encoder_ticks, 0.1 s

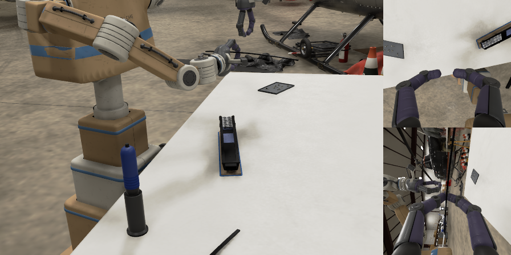R joints 83 8 -127 67 41 26 -85, 450 125 269, -1 100 0, 2 0 -100, 0, tips 0 -9 145, 0 6 145. L joints 138 29 -131 98 -69 37 -119, 411 291 291, 0 0 -100, 1 -100 0, 21, tips 0 19 130, 0 -19 130. Torso joints 491. Base. Camera 1002 -1116 558, -48 80 -37, 87 49 -6
2993,2135,608,2812,2514,2342,1085,0,0,-9,145,0,6,145,3613,2373,552,3158,1258,2468,697,21,0,19,130,0,-19,130,491,0,0,2048

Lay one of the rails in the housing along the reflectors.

2993,2135,608,2812,2514,2342,1085,0,0,-1,142,0,-6,140,3612,2370,553,3154,1258,2470,698,21,0,18,130,0,-18,130,491,0,0,2048
